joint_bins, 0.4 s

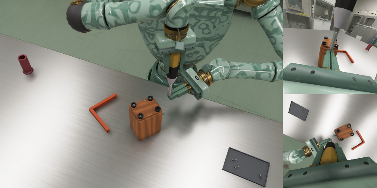R joints 110 17 -75 106 141 -128 112, 439 -19 302, 13 5 -99, 39 -92 1, 33. L joints 49 44 -77 131 -5 -35 -109, 431 -12 153, 58 -80 -17, -81 -58 0, 1. Torso joints 258. Base. Camera 1066 -32 933, -62 -9 -78, -14 99 0

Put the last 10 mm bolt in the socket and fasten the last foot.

128 128 128 127 128 128 128 0 85 117 161 112 62 171 138 6 128 128 128 128
